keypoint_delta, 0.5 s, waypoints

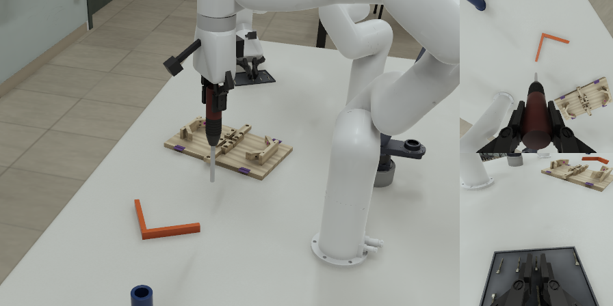R 110 867 2012, 22 54 -81, -97 0 -26, 11. L -10 560 1167, 0 100 0, -50 0 87, 34. Camera 896, 2 51 86, 100 -4 0

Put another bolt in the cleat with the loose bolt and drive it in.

R500499501488500497510500502 L500499500517500471483500530
